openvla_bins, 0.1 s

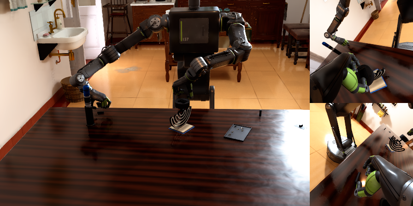R -308 37 1951, 3 89 46, 100 -5 3, 28, tips 16 17 107, 16 77 107, 6 44 74, -10 40 66, -21 39 60. L 141 -26 1702, 7 88 46, 77 24 -58, 25, tips 16 -19 107, 16 -75 108, 6 -43 74, -10 -40 66, -21 -39 59. Base. Camera 828, -4 -92 -40

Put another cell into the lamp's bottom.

128 128 128 128 128 128 75 128 128 128 128 128 128 128 128 128 128 128 128 128 128 128 128 127 128 128 128 128 67 128 128 128 128 128 128 128 128 128 128 128 128 128 128 128 128 128 128
